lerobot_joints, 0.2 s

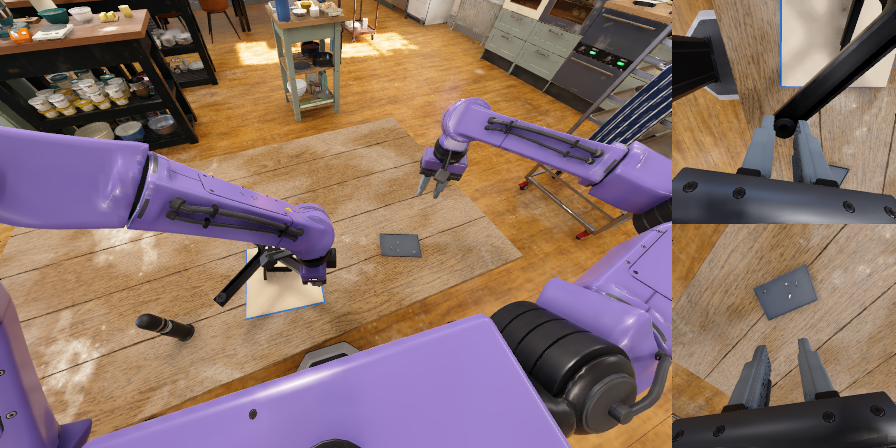R joints 137 74 43 109 -48 -102 91, 459 -382 284, 1 0 -100, 50 86 1, 31. L joints 141 -5 51 117 -31 -47 -11, 326 -30 224, 0 0 -100, 97 -23 0, 23. Torso joints 806. Base. Camera 119 -19 750, 54 -15 -83, -27 -96 0
{"right_j1.pos": 136.7, "right_j2.pos": 74.3, "right_j3.pos": 42.9, "right_j4.pos": 109.0, "right_j5.pos": -48.2, "right_j6.pos": -101.9, "right_j7.pos": 91.1, "right_grip.pos": 33, "left_j1.pos": 140.8, "left_j2.pos": -4.8, "left_j3.pos": 50.6, "left_j4.pos": 117.5, "left_j5.pos": -30.9, "left_j6.pos": -47.3, "left_j7.pos": -10.6, "left_grip.pos": 24, "t1.pos": 806.0, "forward.pos": 0.0, "left.pos": 0.0, "turn_left.pos": 0.0}

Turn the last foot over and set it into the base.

{"right_j1.pos": 136.7, "right_j2.pos": 74.3, "right_j3.pos": 42.9, "right_j4.pos": 109.0, "right_j5.pos": -48.2, "right_j6.pos": -101.9, "right_j7.pos": 91.1, "right_grip.pos": 33, "left_j1.pos": 140.5, "left_j2.pos": -5.2, "left_j3.pos": 50.2, "left_j4.pos": 117.5, "left_j5.pos": -31.4, "left_j6.pos": -46.7, "left_j7.pos": -10.7, "left_grip.pos": 0, "t1.pos": 806.1, "forward.pos": 0.0, "left.pos": 0.0, "turn_left.pos": 0.0}
